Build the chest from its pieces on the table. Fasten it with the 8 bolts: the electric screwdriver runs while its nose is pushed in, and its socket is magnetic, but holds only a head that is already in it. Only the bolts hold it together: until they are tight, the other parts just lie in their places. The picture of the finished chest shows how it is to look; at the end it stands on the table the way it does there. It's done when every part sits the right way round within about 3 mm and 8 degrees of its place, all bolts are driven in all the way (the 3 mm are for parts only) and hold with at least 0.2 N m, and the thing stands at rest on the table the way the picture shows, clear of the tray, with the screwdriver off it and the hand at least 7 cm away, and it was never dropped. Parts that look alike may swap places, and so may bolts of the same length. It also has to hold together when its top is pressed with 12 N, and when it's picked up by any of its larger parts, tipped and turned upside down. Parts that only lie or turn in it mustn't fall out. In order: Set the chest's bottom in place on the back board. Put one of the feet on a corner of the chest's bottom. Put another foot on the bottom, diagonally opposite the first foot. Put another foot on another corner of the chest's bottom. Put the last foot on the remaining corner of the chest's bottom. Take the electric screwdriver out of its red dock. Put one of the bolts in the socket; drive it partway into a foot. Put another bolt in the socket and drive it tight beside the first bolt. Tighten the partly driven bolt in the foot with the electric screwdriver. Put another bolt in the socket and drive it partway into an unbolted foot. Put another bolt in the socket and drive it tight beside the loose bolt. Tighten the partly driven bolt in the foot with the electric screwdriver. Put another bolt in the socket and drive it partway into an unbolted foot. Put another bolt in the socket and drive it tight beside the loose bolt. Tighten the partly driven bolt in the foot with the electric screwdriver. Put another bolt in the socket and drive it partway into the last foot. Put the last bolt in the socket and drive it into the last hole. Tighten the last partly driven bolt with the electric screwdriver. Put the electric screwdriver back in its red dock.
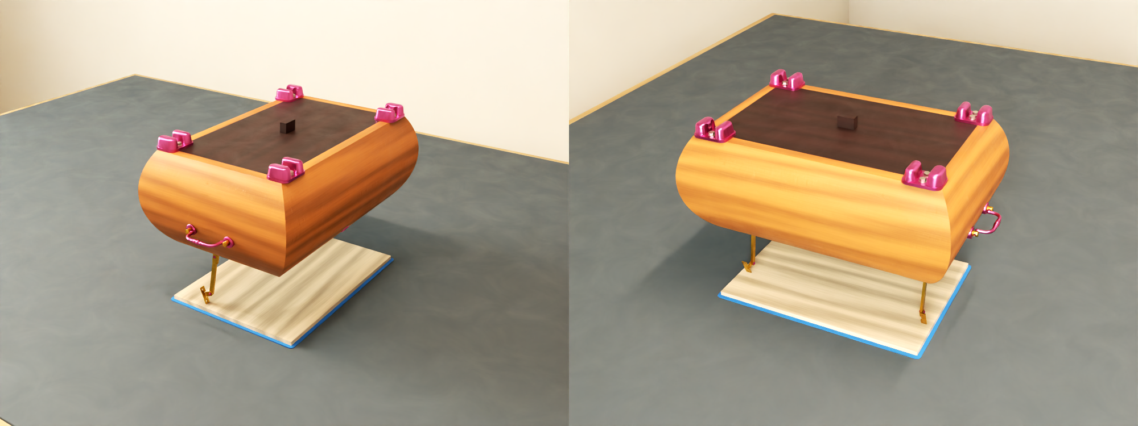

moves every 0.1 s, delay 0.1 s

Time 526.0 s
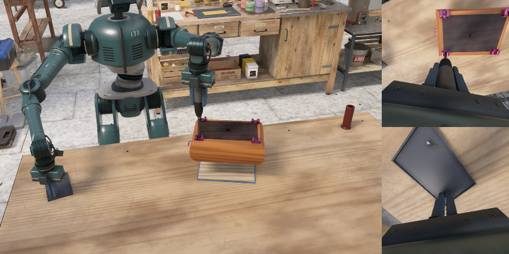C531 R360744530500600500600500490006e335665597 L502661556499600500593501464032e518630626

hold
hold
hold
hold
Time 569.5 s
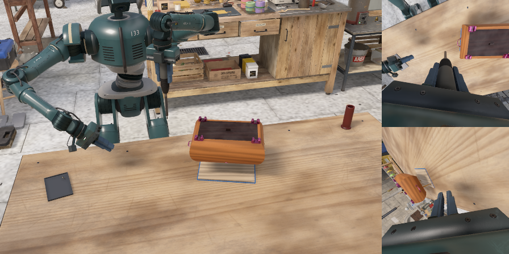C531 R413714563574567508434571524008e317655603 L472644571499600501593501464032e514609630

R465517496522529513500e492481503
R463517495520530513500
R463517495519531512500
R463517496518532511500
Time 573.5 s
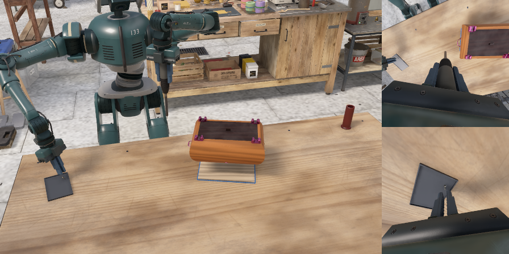C531 R362737557526596487545499589008e307641609 L472644571499600501593501464032e514608630

R501502500
R502508499
R503513498
R504514498
R503512499
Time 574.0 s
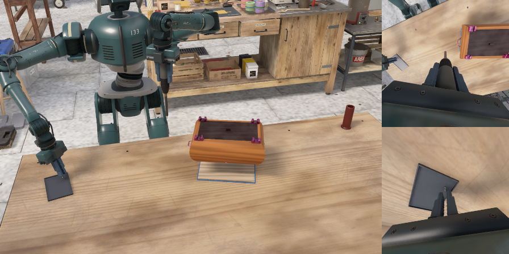C531 R363740556526596487545499589008e308643608 L472644571499600501593501464032e514608630

R502508499
R502505500
R501503500500501500500
hold
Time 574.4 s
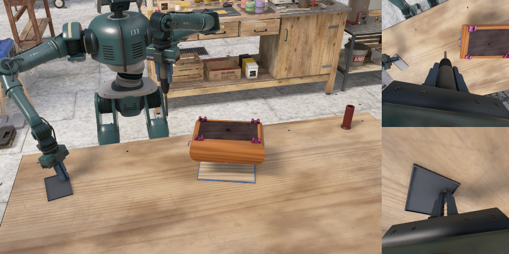C531 R364744556527596487545499589008e310645607 L472644571499600501593501464032e514608630

hold
R500501500500500500492
hold
hold
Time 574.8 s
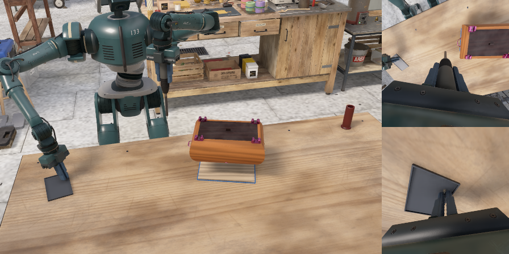C531 R365744556527596487546499589003e310645607 L472644571499600501593501464032e514608630

hold
hold
hold
hold
hold
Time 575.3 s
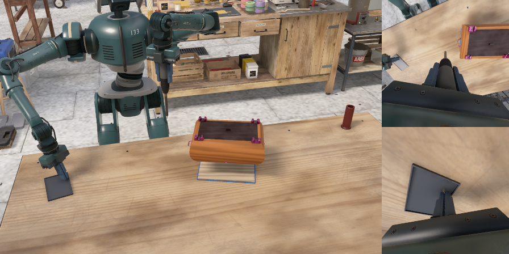C531 R365744556527596487546499589002e310645606 L472644571499600501593501464032e514608630

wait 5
R498500500
R497497500
R496498499
R497501499500501500515
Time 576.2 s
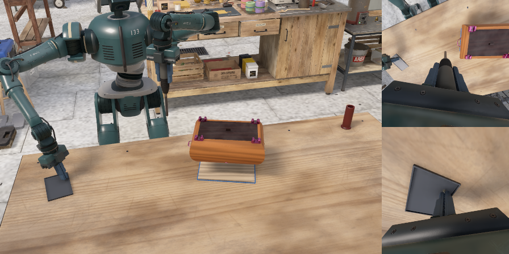C531 R364744556526596487546499589002e310645607 L472644571499600501593501464032e514609630

R497503499500501500508
R499502500
hold
hold
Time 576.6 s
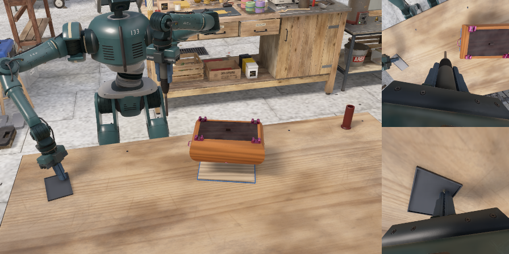C531 R363744555526596487547499589002e310645607 L472644571499600501593501464032e514608630

hold
hold
R500501501502500502500
R500501500503500506500
